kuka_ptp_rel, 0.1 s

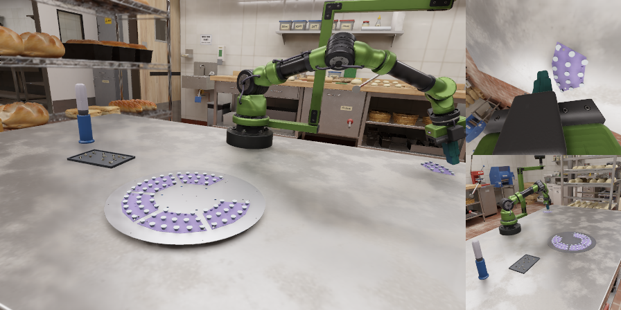R joints -64 68 58 68 -76 55 89, -52 629 32, -15 39 -91, 30 -86 -42, 0. Camera 933 319 263, -88 -36 -30, -39 92 5

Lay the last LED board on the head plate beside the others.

PTP_REL {A1 -0.03, A2 0.08, A3 -0.08, A4 0.00, A5 0.00, A6 -0.13, A7 0.06}
GRIP(0.1)
